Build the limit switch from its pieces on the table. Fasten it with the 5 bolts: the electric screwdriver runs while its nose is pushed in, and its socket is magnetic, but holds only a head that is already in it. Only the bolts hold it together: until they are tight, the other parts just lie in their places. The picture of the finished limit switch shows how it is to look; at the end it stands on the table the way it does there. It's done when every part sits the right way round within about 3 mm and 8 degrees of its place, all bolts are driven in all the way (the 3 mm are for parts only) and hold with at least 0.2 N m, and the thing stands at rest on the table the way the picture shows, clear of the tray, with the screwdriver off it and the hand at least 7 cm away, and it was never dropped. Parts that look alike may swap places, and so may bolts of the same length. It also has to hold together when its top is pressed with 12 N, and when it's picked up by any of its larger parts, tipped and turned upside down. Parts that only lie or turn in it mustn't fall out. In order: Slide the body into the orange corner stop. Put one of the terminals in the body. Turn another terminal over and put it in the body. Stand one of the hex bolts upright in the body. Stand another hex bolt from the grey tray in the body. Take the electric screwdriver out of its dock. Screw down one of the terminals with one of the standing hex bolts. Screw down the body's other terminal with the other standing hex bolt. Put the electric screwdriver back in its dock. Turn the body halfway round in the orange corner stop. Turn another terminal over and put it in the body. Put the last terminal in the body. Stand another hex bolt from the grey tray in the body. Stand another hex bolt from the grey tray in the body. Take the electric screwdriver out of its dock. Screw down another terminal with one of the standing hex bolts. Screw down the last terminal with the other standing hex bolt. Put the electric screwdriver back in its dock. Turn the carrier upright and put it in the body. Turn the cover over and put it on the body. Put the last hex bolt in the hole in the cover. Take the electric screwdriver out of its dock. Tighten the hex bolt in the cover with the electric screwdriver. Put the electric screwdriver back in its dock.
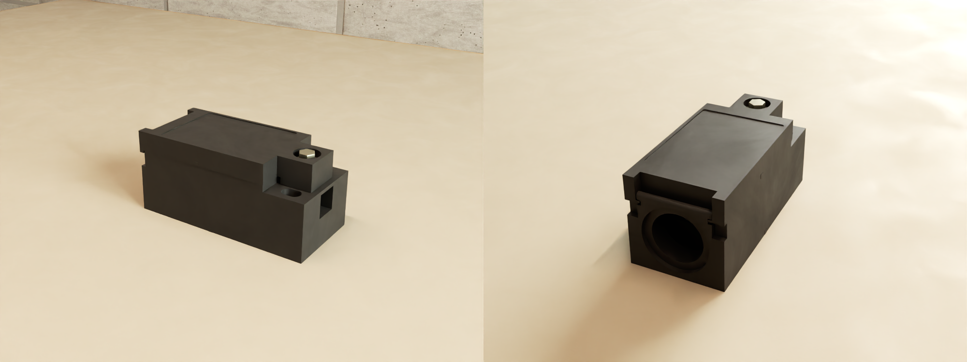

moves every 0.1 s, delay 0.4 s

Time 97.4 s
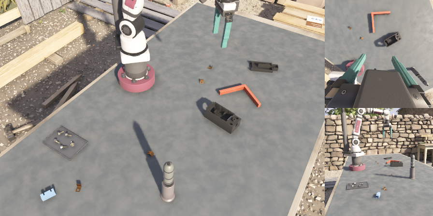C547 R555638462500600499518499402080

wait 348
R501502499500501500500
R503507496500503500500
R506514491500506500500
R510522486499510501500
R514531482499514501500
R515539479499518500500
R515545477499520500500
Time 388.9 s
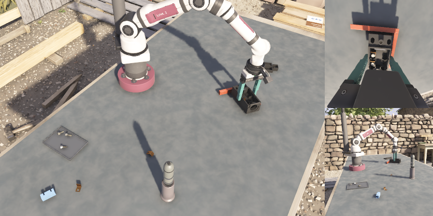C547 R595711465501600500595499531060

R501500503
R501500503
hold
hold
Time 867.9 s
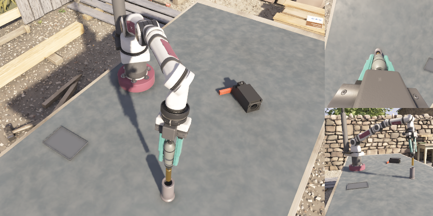C547 R509664355491597478406499534030

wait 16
R500501500
R500503501
R500507501
R500510501
R499515501
R499519501499500500500
R500523500
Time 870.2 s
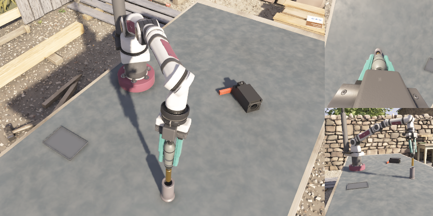C547 R509665355491597478406499534030

R501525501
R500524501
R500522501
R500517500
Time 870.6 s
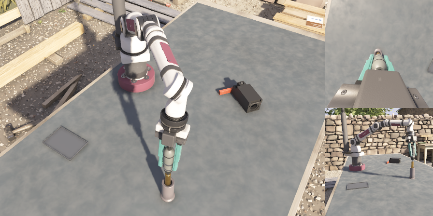C547 R508673355491597477406499534030

R500512500
R500507500
R500504500
hold
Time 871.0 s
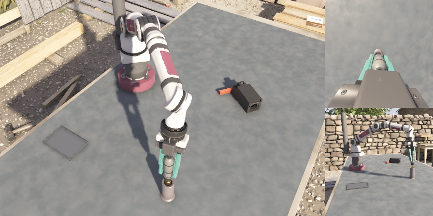C547 R509683355491597477406499534030

hold
hold
hold
hold
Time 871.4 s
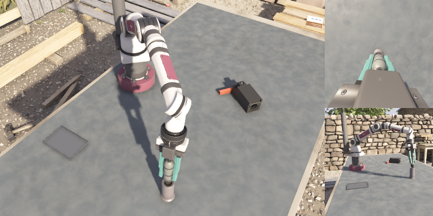C547 R509687355491597478406499534030

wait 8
R500500500
R500502500
R500504500
R500505501
R500505501
R500505500
R500504500
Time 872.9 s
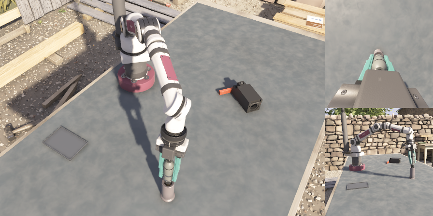C547 R509687355491597477406499534030

hold
hold
hold
hold
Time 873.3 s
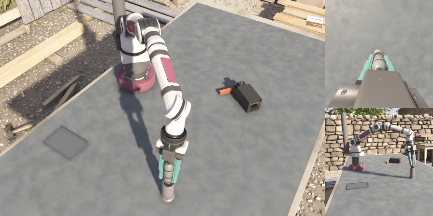C547 R509690355491597477406499534030

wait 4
R500500501501500500528
hold
hold
hold
R500500500
hold
R500499500
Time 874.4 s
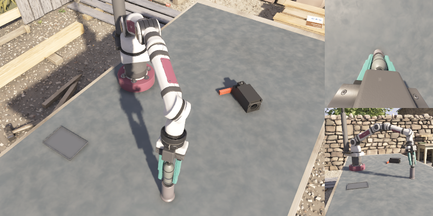C547 R509690355491597477406499534041

R501496501
R501491502
R501485503
R502478505
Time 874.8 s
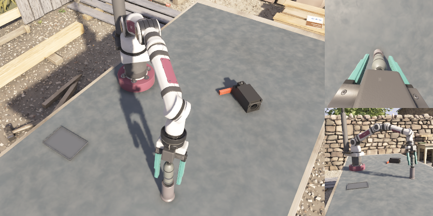C547 R509690355491597478406499534058

R503471506
R503468506
R503470507
R502475507
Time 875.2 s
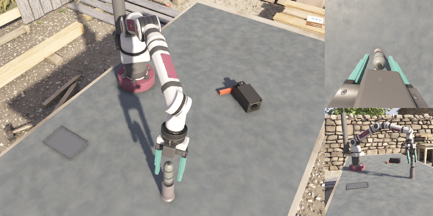C547 R509685356491597478406499534058

R502482505
R501489503
R500494502
R500498501
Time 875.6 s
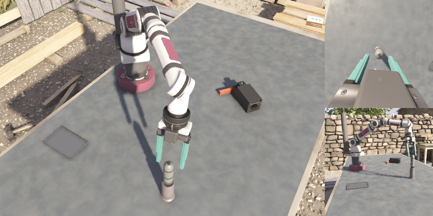C547 R510672359491597477406499534058

hold
hold
hold
hold
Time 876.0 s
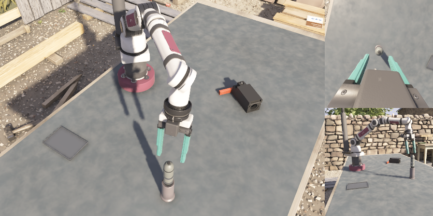C547 R511668360491597478406499534058

hold
hold
hold
hold
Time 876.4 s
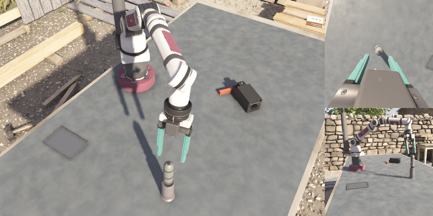C547 R511668360491597478406499534058

hold
hold
hold
hold
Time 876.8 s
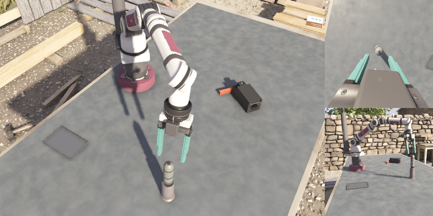C547 R511668360491597478406499534058

done
